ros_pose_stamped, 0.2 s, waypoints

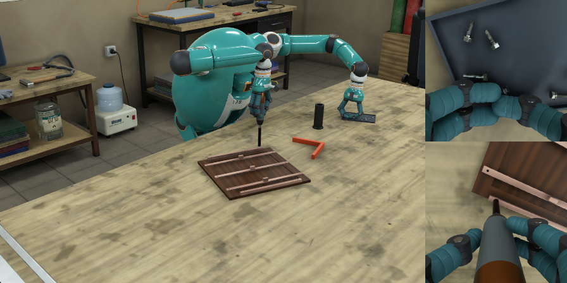R 443 -233 165, 0 -2 -100, 9 -100 2, 21, tips 0 -20 145, 12 17 146, -12 19 146. L 502 324 2, -4 -13 -99, 98 18 -7, 0, tips 0 5 128, 12 -4 129, -12 -5 129. Base. Camera 1552 -1543 813, -66 63 -41, 69 72 -1
right_pose: {position: {x: 0.4427, y: -0.2332, z: 0.1653}, orientation: {x: 0.999, y: 0.044, z: -0.002, w: 0.010}}
right_gripper: {position: 0.0207}
right_thumb: {thumb_x: 0.0000, thumb_y: -0.0199, thumb_z: 0.1449}
right_index: {index_x: 0.0115, index_y: 0.0172, index_z: 0.1456}
right_middle: {middle_x: -0.0115, middle_y: 0.0186, middle_z: 0.1459}
left_pose: {position: {x: 0.5024, y: 0.3238, z: 0.0021}, orientation: {x: 0.636, y: 0.769, z: -0.066, w: 0.026}}
left_gripper: {position: 0.0000}
left_thumb: {thumb_x: 0.0000, thumb_y: 0.0053, thumb_z: 0.1284}
left_index: {index_x: 0.0115, index_y: -0.0043, index_z: 0.1290}
left_middle: {middle_x: -0.0115, middle_y: -0.0047, middle_z: 0.1294}
base: {forward: 0.0000, left: 0.0000, turn_left: 0.000}

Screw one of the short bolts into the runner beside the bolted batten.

right_pose: {position: {x: 0.4426, y: -0.2333, z: 0.1631}, orientation: {x: 0.999, y: 0.044, z: -0.002, w: 0.010}}
right_gripper: {position: 0.0060}
right_thumb: {thumb_x: 0.0000, thumb_y: -0.0042, thumb_z: 0.1389}
right_index: {index_x: 0.0115, index_y: 0.0082, index_z: 0.1425}
right_middle: {middle_x: -0.0115, middle_y: 0.0046, middle_z: 0.1409}
left_pose: {position: {x: 0.5020, y: 0.3240, z: 0.0004}, orientation: {x: 0.636, y: 0.769, z: -0.067, w: 0.026}}
left_thumb: {thumb_x: 0.0000, thumb_y: 0.0036, thumb_z: 0.1276}
left_index: {index_x: 0.0115, index_y: -0.0033, index_z: 0.1287}
left_middle: {middle_x: -0.0115, middle_y: -0.0041, middle_z: 0.1287}
base: {forward: 0.0001, left: -0.0002, turn_left: 0.000}
